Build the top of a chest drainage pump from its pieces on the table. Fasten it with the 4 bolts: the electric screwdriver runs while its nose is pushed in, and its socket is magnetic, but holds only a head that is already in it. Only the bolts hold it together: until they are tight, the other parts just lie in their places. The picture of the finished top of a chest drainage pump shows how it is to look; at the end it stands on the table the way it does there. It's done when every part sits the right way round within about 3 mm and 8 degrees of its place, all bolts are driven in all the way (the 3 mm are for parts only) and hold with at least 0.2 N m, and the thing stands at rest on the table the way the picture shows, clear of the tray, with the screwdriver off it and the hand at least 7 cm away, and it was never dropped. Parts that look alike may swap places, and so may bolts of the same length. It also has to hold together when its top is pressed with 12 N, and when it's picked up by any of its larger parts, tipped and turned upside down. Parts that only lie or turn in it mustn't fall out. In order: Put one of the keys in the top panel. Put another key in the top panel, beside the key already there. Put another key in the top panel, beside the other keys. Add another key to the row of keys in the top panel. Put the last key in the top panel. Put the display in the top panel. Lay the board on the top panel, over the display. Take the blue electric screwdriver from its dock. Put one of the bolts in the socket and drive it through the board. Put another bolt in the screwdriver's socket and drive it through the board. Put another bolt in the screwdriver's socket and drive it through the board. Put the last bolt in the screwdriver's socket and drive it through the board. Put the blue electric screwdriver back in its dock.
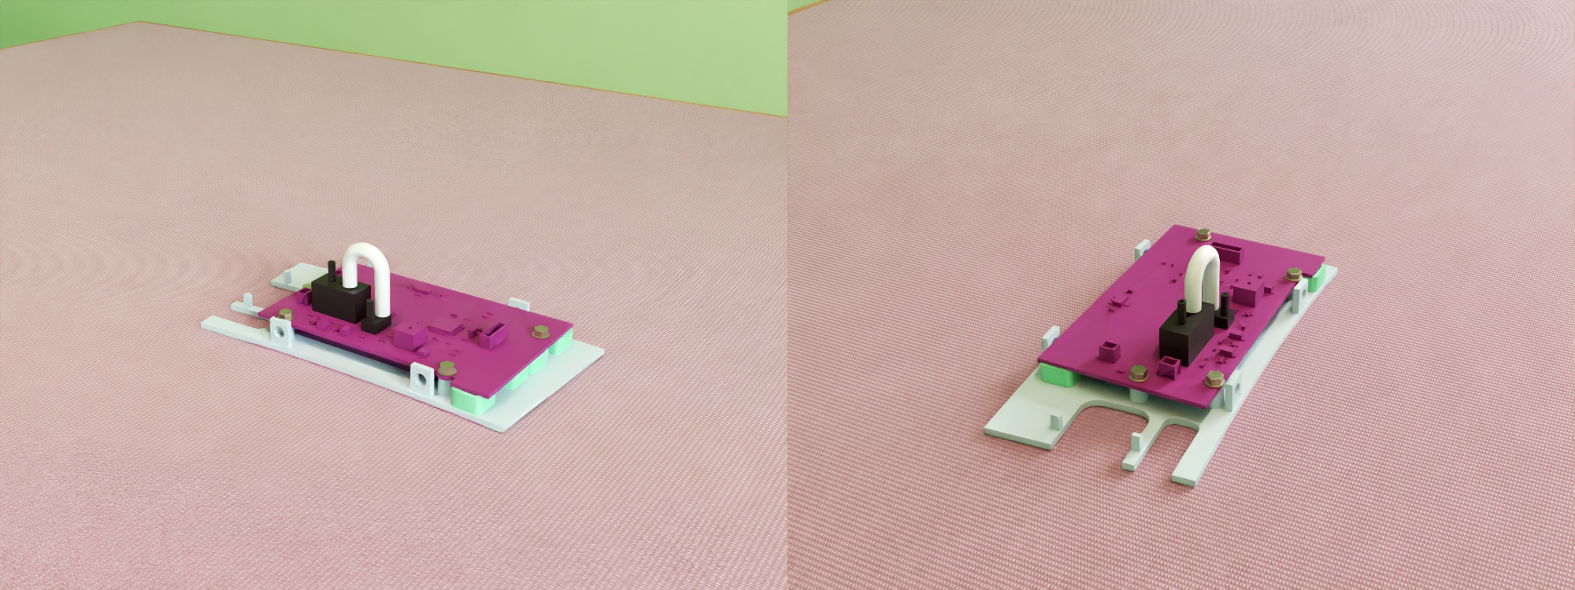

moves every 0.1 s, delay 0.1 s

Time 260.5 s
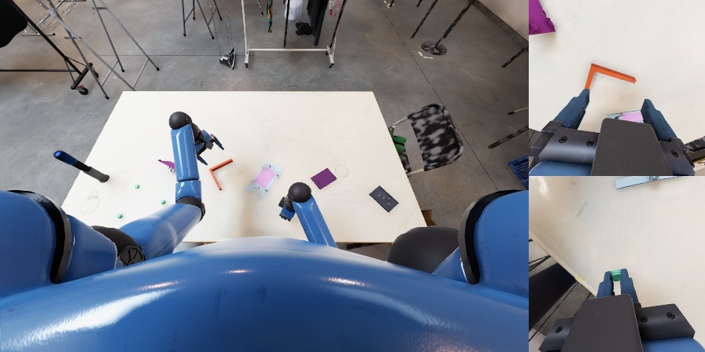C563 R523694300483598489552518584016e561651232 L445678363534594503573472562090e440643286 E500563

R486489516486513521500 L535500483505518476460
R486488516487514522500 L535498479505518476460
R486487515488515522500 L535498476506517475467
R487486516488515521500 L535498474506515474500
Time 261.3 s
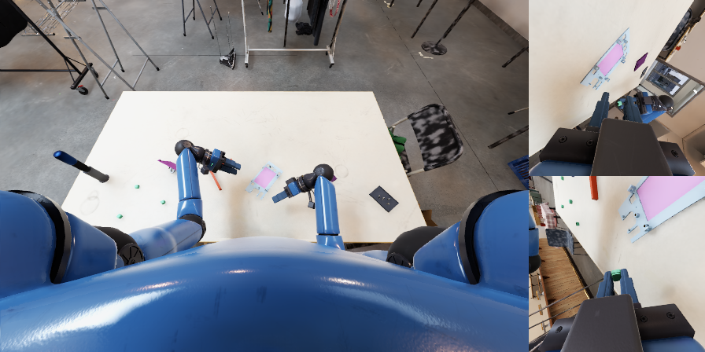C563 R511682316417552480544583536016e556653247 L477676340591540488541410515028e441648272 E500563

R489486518490516522500 L531496475511504473500
R489485518490516522500 L531495478512500473500
R490485517490515521500 L530496481511498475500
R492487516491514520500 L528498485509497480500
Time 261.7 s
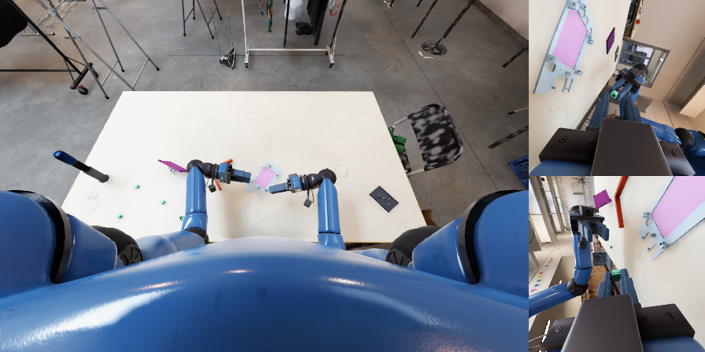C563 R507676323403524494523596516016e556653247 L489675332599508491508400500028e445651262 E500563

R494490513493512516500 L525499489506497486500
R497493509496508511500 L522499494503498492500
R498496505498504506500 L517499497
R499499502 L511500499500500499500
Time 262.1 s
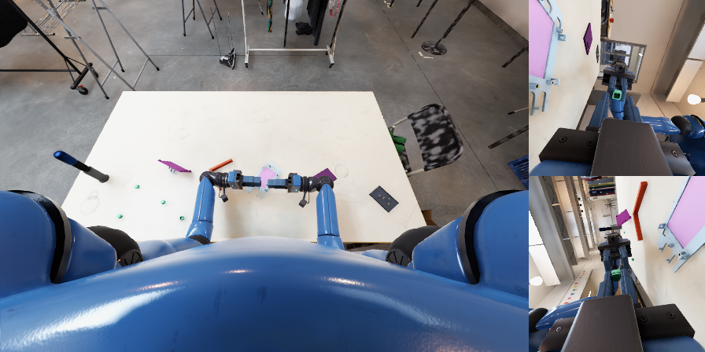C563 R505673327400506505506600506016e556653246 L499674329600494494494400494028e447652258 E500563

L505500500
L502500500
hold
hold
hold
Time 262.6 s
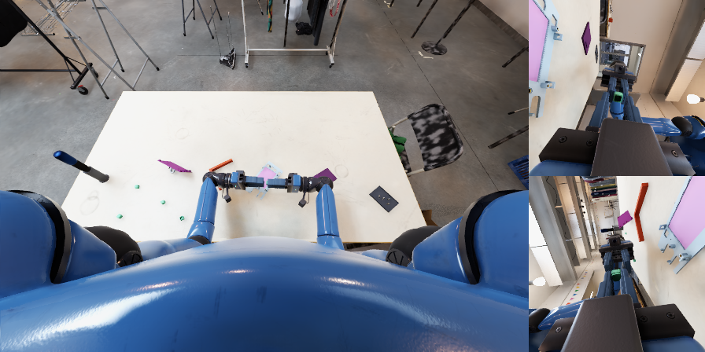C563 R505673327400506505506600506016e556653246 L500674329600494494493400494028e447652258 E500563

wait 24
L502499499
L504499498
L506499498
L507498499501499500500
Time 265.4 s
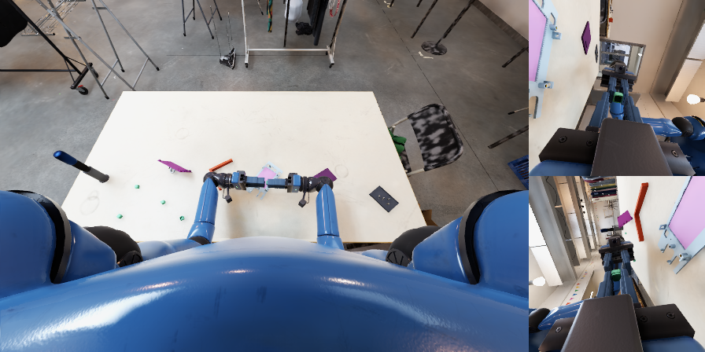C563 R505673327400506505506600506016e556653246 L502674328600494494493400494028e447652257 E500563

L506498499
L504499499500500500500
L502500500
hold
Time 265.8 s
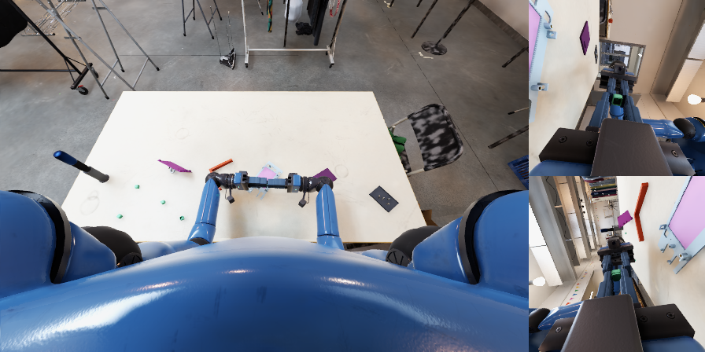C563 R505673327400506505506600506016e556653246 L504674328600494495493400493028e447652257 E500563

hold
L500500500500500500472
hold
hold
hold
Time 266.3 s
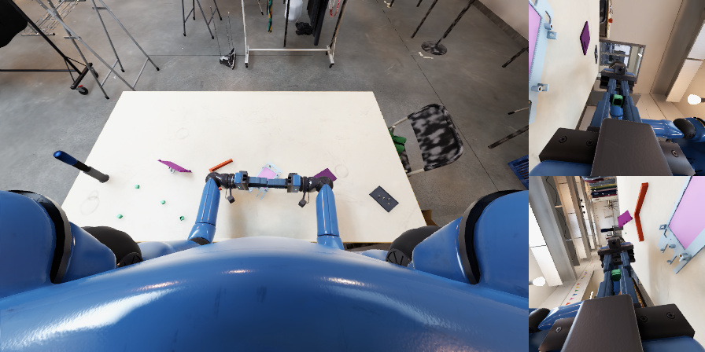C563 R505673327400506506507600506016e556653246 L504674328600494494493400493017e447652257 E500563

hold
hold
hold
hold
hold
R500499500
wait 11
R500499500500500500515
R500499500500500500511
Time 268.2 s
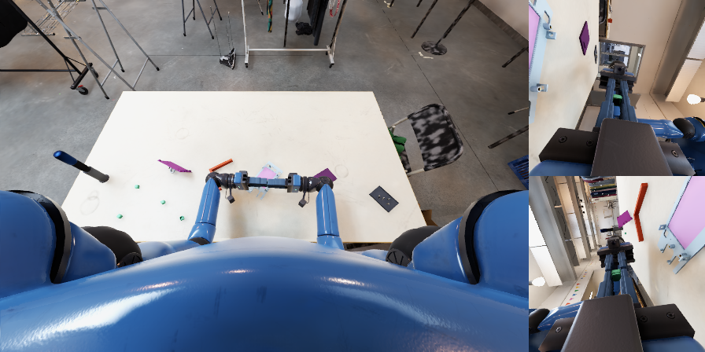C563 R505673327400507505507600506016e556653246 L504674328600493495493400493016e447652257 E500563

hold
hold
R502500499
R505499499
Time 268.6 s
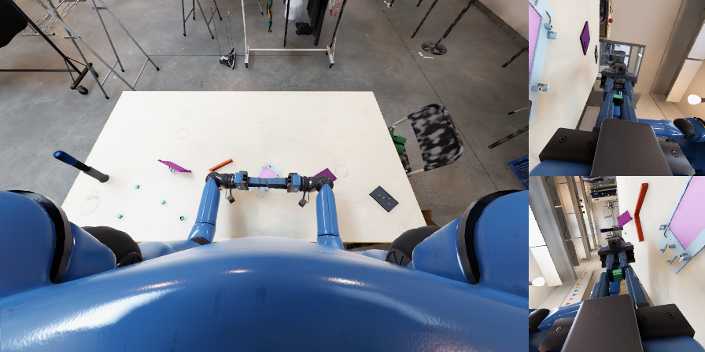C563 R505673327400506505507600506027e556653246 L504674328600494495493400493016e448652257 E500563

R510499499500501500500 L499500500500500501500
R517501498500502501500 L497500500500501502500
R524504496498504501500 L498502502500503505500
R530509494496508501500 L501506506501506511500
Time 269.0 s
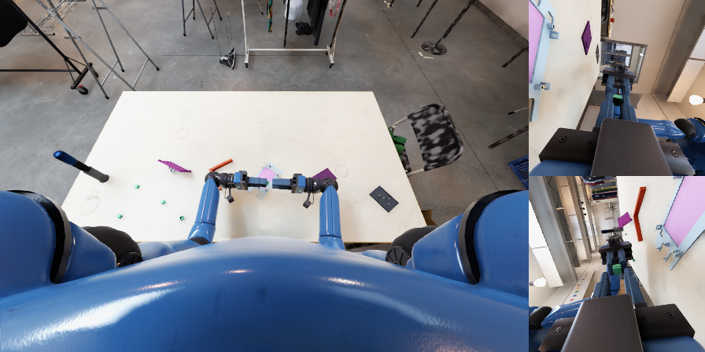C563 R515674326401506511506600504027e555653245 L503675329600500491500400493016e447652258 E500563

R533513491494512502500 L505510509502510518500
R533515489493514503500 L510514510503512524500
R528514489494513502500 L513516512504513527500
R520511492496510501500 L513515514505513528500
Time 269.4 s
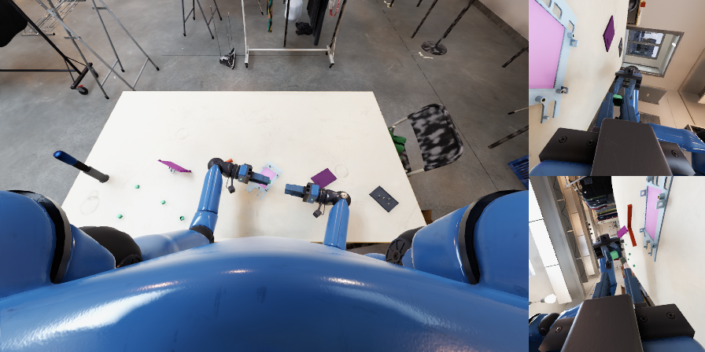C563 R527680322404504528503600495027e551652237 L507680333592531476529405487016e449649269 E500563

R511507496497506501500 L513515515507512529500
R504503499 L512515515509511529500
L511515517510510528500
L511514518512510528500
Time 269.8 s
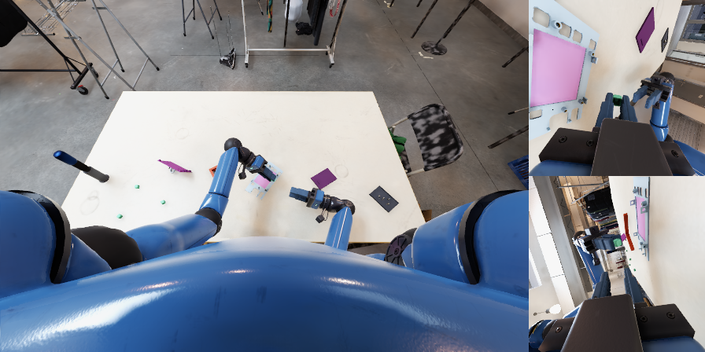C563 R530681321406504533502600492027e550652236 L512687340564569468562428469016e456645282 E500563

L511513520514509527500
L511513521516508526500
L511513521517508526500
L511512521518507524500
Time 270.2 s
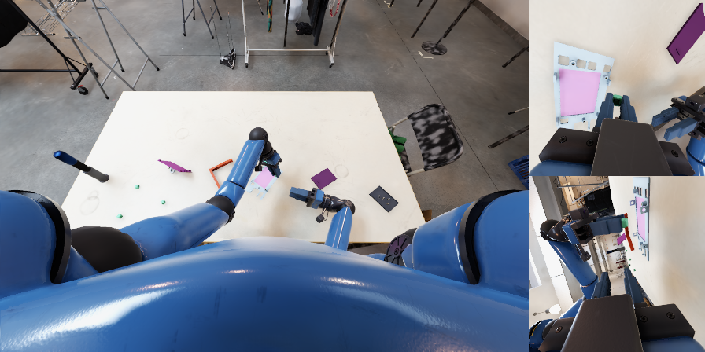C563 R530681321406504532502600492027e550652236 L517693350526595481578467447016e468639289 E500563

L510512519517506520500
L507513515514504515500
L504512510509502510500
L502509504504501504500
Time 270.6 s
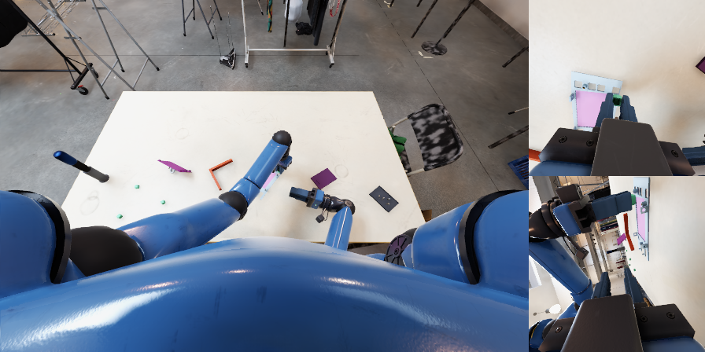C563 R530681321406504532502600492027e550652236 L521699357501600500578499438016e476636290 E500563

L501505501
L500503500500500500500
hold
hold
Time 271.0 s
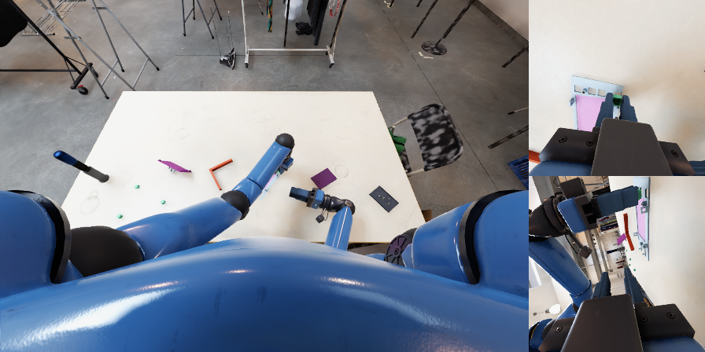C563 R530681321406504532502600492027e550652236 L521700357501600501578500438016e477635290 E500563

hold
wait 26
L500501499501500497500
L500503499502500491500
L500505499503500489500
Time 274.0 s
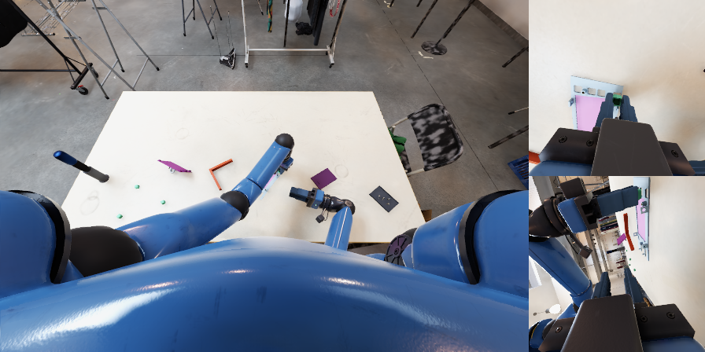C563 R530681321406504532502600492027e550652236 L521700357504600501578497438016e474637288 E500563

L499506499502500491500
L499506499501500494500
L500504500
L499503500
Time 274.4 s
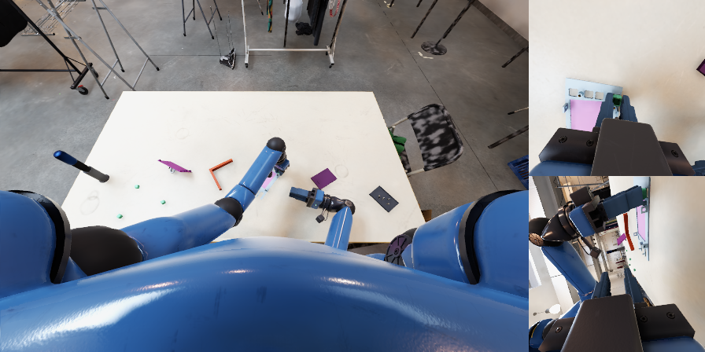C563 R530681321406504532502600492027e550652236 L521703356516599504577490438016e471640286 E500563

L499502500
L498502499500500501500
L497502499499500503500
L497503499498500507500
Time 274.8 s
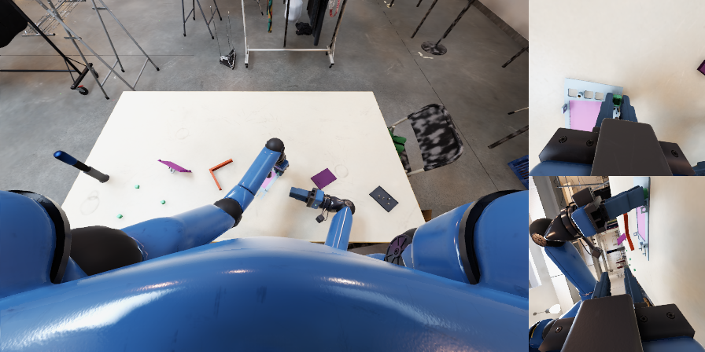C563 R530681321406504532502600492027e550652236 L520703356516599504577490438016e471640286 E500563

L499504499498500513500
L500503500499500512500
L500503500499500506500
hold
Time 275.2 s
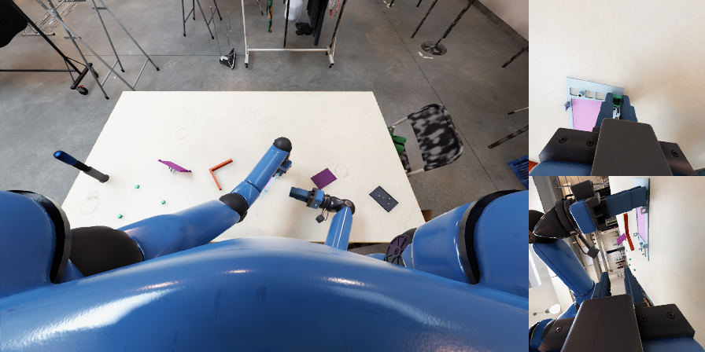C563 R530681321406504532502600492027e550652236 L520704356501600502578500438016e476636290 E500563

hold
hold
hold
hold
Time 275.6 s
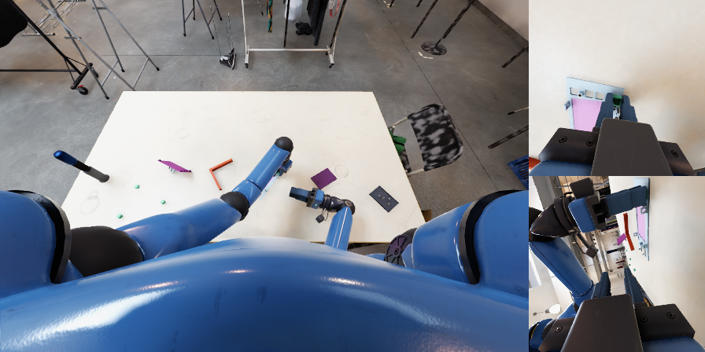C563 R530681321406504532502600492027e550652236 L520704356501600501578500438016e477636290 E500563

hold
hold
hold
hold
R500500500
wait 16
L499503499500500500515
L499503499500500500504
hold
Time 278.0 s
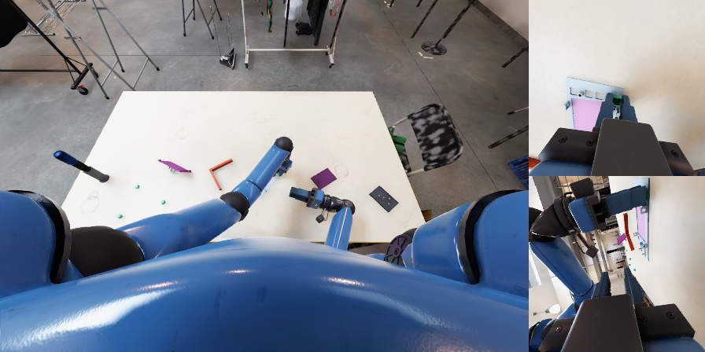C563 R530681321406504532502600492027e550652236 L520704356501600501578500438016e476636290 E500563

hold
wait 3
L500502500
hold
L501493500
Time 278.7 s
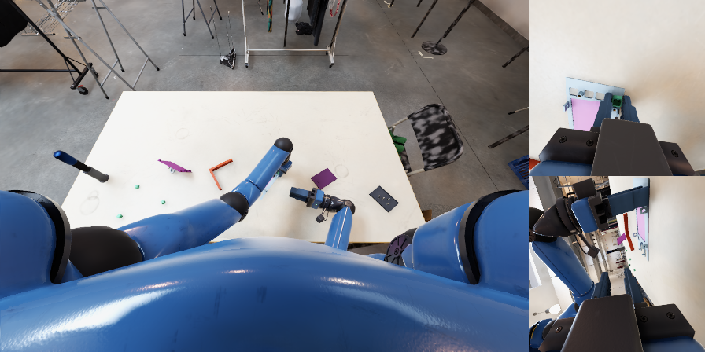C563 R530681321406504532502600492027e550652236 L520705356501600501578500438020e476636289 E500563

L500485500
L500481500
L500481500
L500487500
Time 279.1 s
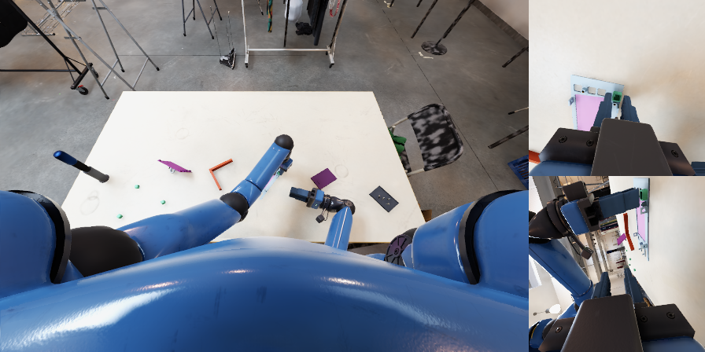C563 R530681321406504532502600492027e550652236 L520698356501600501578500438020e476636289 E500563

L500495500
hold
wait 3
L500499500
hold
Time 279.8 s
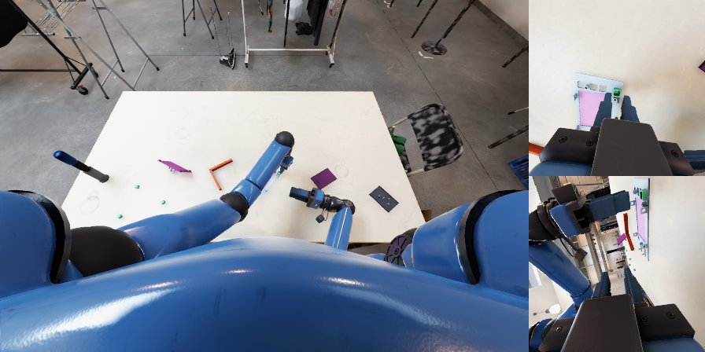C563 R530681321406504532502600492027e550652236 L520696356501600501578500438020e476636289 E500563

hold
L500500500
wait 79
L497500499500499500500
L491500497500498500500
L480499494500495500500
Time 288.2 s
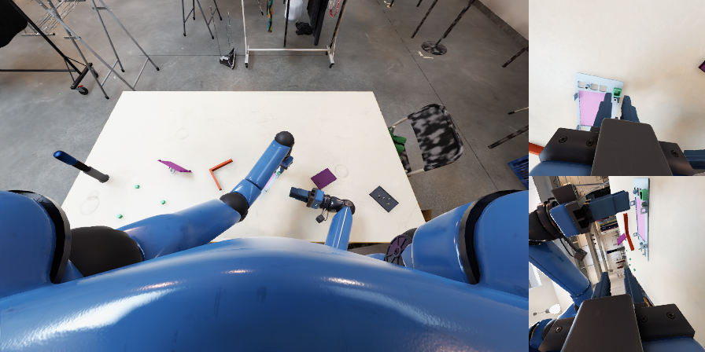C563 R530681321406504532502600492027e550652236 L519696356501600501579500439020e475637288 E500563

L466499491500492500500
L456500487500489500508
L452499484500488500500
L450499483500487501500
